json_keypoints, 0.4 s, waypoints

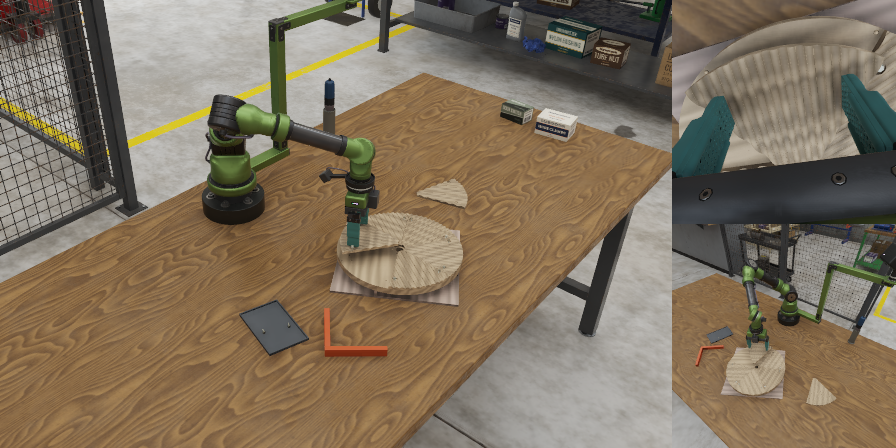R 394 54 83, 0 0 -100, -45 89 0, 88. Camera 1272 -1065 1079, -53 63 -57, 76 65 2
{"arm": {"points": [394.6, 53.7, 202.7, 418.5, 5.3, 82.7, 369.8, 102.1, 82.8]}}

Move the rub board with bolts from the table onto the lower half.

{"arm": {"points": [377.0, 57.8, 187.2, 402.4, 7.1, 67.2, 350.8, 108.5, 67.3]}}
